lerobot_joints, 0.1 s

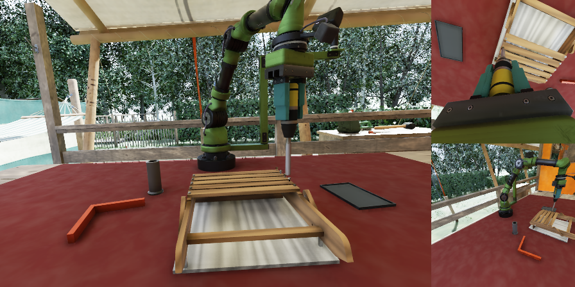R joints -40 26 -25 78 -17 94 133, 426 180 231, 0 0 -100, 55 -84 0, 34. Camera 864 39 243, -99 -4 -16, -4 100 -5
{"j1.pos": -40.3, "j2.pos": 26.1, "j3.pos": -25.3, "j4.pos": 77.8, "j5.pos": -17.0, "j6.pos": 93.8, "j7.pos": 133.5, "grip.pos": 36}

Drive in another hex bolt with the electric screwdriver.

{"j1.pos": -40.1, "j2.pos": 27.0, "j3.pos": -25.2, "j4.pos": 77.0, "j5.pos": -16.6, "j6.pos": 93.8, "j7.pos": 133.4, "grip.pos": 25}
